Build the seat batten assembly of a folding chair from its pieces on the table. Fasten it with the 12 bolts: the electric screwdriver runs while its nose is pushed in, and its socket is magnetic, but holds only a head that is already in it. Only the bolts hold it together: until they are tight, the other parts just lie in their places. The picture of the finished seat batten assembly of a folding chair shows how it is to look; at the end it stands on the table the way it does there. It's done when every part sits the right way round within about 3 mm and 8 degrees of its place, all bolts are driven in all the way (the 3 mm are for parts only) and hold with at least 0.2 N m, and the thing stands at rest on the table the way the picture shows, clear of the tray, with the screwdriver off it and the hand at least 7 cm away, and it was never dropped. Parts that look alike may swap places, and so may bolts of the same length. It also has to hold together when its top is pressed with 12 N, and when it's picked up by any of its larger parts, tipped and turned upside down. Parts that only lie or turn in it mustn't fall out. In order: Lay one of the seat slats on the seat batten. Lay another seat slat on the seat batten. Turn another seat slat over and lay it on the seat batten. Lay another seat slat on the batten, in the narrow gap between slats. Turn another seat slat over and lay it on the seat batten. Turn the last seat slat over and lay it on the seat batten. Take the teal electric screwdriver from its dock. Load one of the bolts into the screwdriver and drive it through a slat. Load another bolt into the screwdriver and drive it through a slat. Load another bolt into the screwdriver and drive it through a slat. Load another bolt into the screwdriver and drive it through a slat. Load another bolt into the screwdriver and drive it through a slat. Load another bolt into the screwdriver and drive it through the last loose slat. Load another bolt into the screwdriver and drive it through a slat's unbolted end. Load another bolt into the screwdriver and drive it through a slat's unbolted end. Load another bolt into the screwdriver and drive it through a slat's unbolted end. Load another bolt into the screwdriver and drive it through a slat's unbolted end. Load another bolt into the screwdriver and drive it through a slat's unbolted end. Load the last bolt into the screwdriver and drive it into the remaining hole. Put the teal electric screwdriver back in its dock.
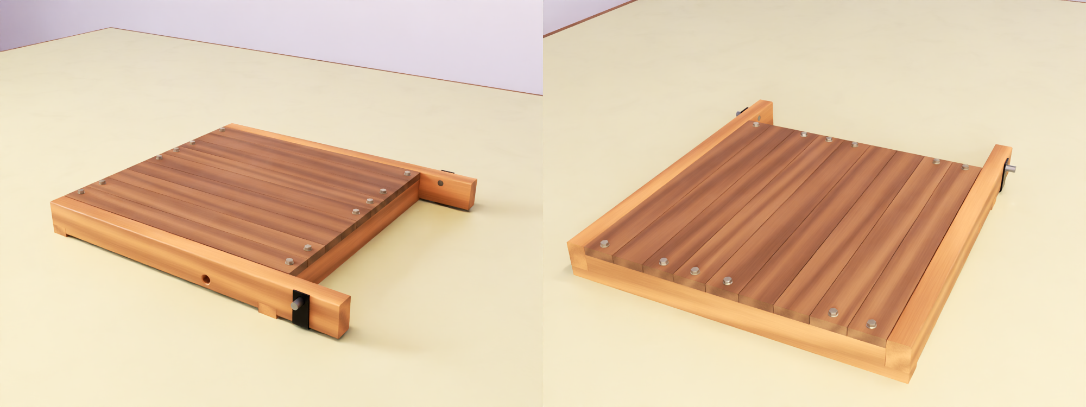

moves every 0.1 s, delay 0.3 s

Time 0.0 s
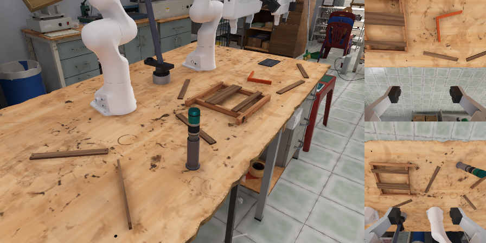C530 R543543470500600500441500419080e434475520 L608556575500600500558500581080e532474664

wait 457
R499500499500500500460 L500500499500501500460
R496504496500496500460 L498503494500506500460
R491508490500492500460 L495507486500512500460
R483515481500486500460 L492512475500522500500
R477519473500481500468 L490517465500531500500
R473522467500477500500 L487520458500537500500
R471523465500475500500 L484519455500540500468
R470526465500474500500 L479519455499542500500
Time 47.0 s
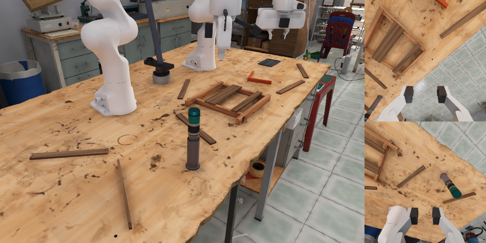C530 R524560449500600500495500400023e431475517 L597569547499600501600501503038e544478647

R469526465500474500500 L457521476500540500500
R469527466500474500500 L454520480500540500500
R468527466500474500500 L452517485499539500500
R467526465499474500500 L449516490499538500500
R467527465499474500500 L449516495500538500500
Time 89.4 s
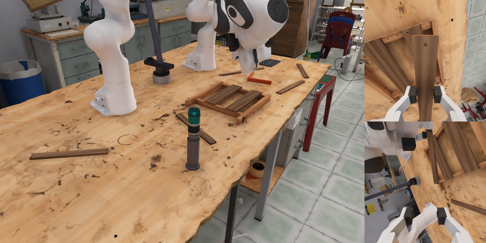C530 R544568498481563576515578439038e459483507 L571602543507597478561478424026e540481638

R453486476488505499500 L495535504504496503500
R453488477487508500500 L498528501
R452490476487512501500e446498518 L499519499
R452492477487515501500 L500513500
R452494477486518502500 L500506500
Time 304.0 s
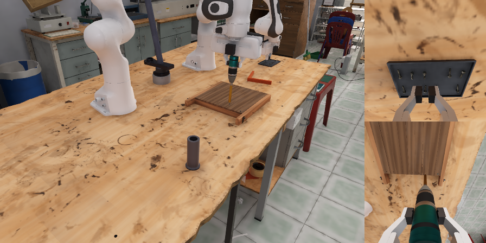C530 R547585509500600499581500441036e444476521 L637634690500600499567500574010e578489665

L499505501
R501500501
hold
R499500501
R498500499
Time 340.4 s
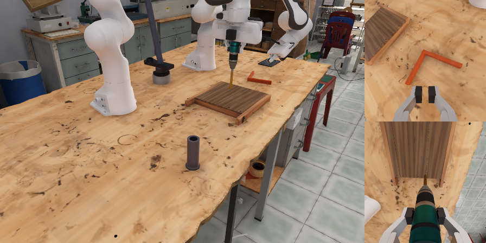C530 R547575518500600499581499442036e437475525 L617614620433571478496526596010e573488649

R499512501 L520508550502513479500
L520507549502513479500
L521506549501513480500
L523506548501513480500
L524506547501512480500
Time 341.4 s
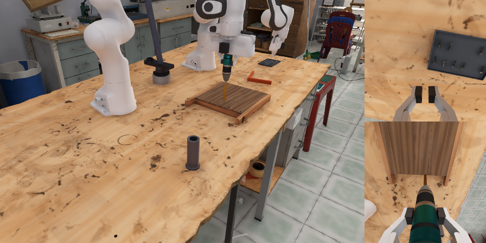C530 R542585514500600499581500441036e439475524 L639622671490599498552507585010e568484661

L500512500
L500506499
hold
hold
hold
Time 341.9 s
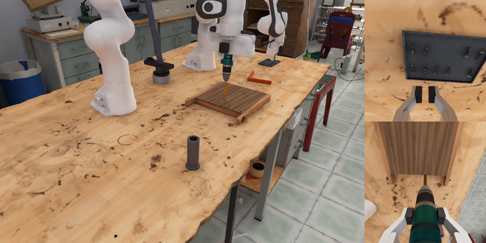C530 R542585514500600499581500441036e439475524 L642630679500600499558500581010e577488662

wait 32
R500501500 L500506500
R501503499 L500513501
R501505500 L499518501
R500505500 L499516501
R499504501 L499513501
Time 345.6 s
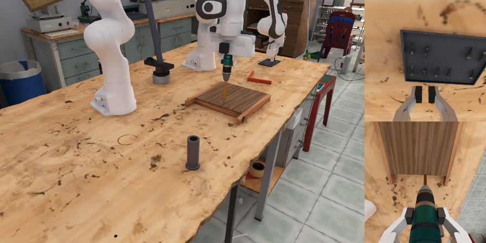C530 R542585514500600499581500441036e439475524 L642632679501600500558500581010e578489662

R499504501 L499508501
R500502501
R501501501 L500502500
R500499501
R498499500
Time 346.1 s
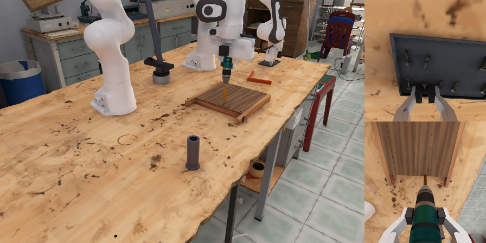C530 R542588514500600499581500441036e440476523 L641639679501600500558500581010e583493663

R498499499501500499500
R499500498501500500500
R501500498
R503500499
R503500501
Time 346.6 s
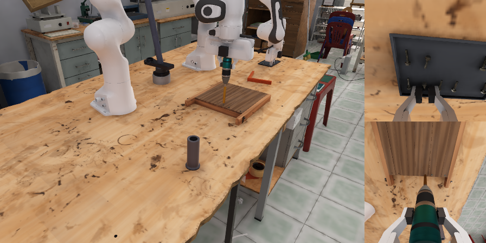C530 R541588514500600499581499441036e440475523 L641639679501600500558500582010e583493663

R502500503
R500500502
R499501500
R499501499
R499501499
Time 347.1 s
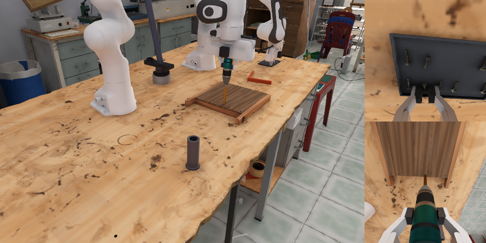C530 R542589514499600499581500441036e442476523 L641639679501600500558500582010e583493663

hold
hold
hold
hold
hold
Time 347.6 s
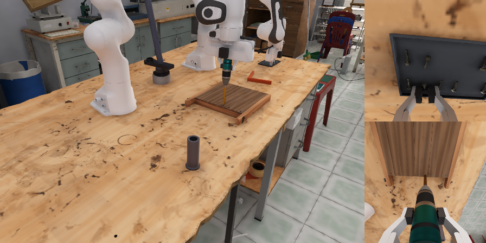C530 R542590514500600499581500441036e442476523 L641639679501600499558500581010e583493663

hold
hold
hold
hold
hold
hold
hold
hold
hold
hold
hold
hold
hold
hold
L500501500
L500500500
hold
hold
hold
hold
hold
hold
hold
hold
hold
hold
hold
hold
hold
hold
hold
hold
hold
hold
hold
hold
L500499500
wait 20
L500500500500500500497
hold
hold
hold
L500500500500500500497
hold
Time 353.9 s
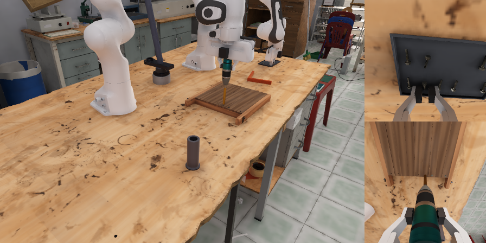C530 R542590514500600499581500441036e442476523 L641638679501600499558500581009e583493663

hold
hold
hold
L500500500500500500504
hold
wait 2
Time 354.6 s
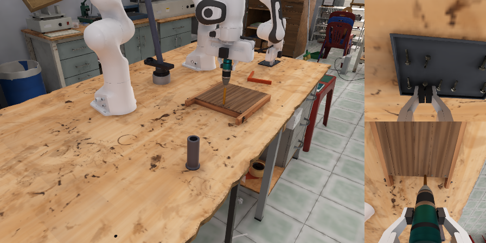C530 R542590514500600499581500441036e442476523 L641638679501600499558500581002e583493663

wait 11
L500499499
R500500500 L500492499
R500502500 L501483499
R500503500 L499472495500499501500
R500504500 L494465489500497502500
R501505500 L486470476501495504500
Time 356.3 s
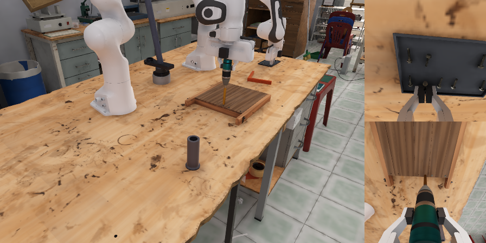C530 R542590514500600499581500441036e442476523 L641636679501600499558500581002e582493663

R501507500 L477484463501493507500
R500506500 L472495454501491509500
L472497453501491508500
L473497452501491508500
L473496451500491509500
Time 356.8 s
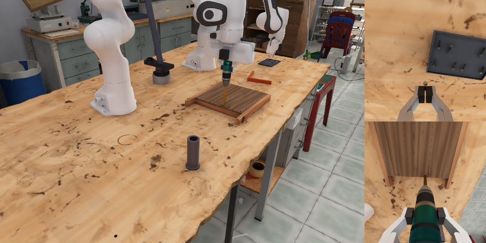C530 R542591514499600499581501442036e443476522 L635624667494600500550503586002e568483660

L473496450500491509500
R499504501 L473498449500491509500
L474499450500491509500
L474499451500491509500
R500505500 L474499452500491508500
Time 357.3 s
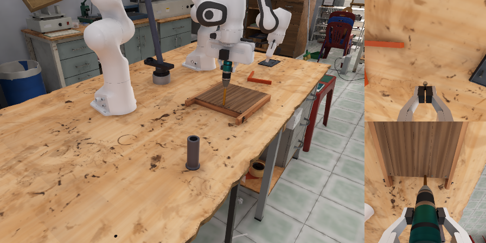C530 R542591514499600500581501442036e443476522 L620622642480598500534507594002e560481656

L473500452500491508500
L473499451500491509500
R499504501 L473497450500491509500
R499504500 L472496448500490508500
L472496447500490508500
